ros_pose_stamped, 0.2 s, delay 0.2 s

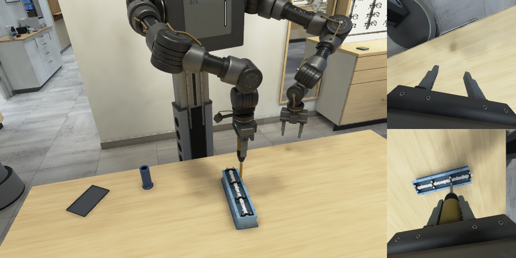R 506 -74 209, 0 0 -100, -95 31 0, 34. L 401 268 116, 0 0 -100, 73 68 0, 60. Base. Camera 1123 -507 744, -80 32 -51, 41 91 -7
right_pose: {position: {x: 0.5059, y: -0.0739, z: 0.2092}, orientation: {x: 0.586, y: -0.810, z: 0.001, w: 0.000}}
right_gripper: {position: 0.0345}
left_pose: {position: {x: 0.4013, y: 0.2676, z: 0.1156}, orientation: {x: 0.400, y: 0.917, z: 0.001, w: 0.001}}
left_gripper: {position: 0.0602}
base: {forward: 0.0000, left: 0.0000, turn_left: 0.000}

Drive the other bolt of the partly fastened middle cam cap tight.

right_pose: {position: {x: 0.5031, y: -0.0779, z: 0.2043}, orientation: {x: 0.586, y: -0.810, z: 0.001, w: 0.000}}
right_gripper: {position: 0.0245}
left_pose: {position: {x: 0.4011, y: 0.2675, z: 0.1157}, orientation: {x: 0.400, y: 0.917, z: 0.001, w: 0.001}}
base: {forward: -0.0001, left: 0.0000, turn_left: 0.000}
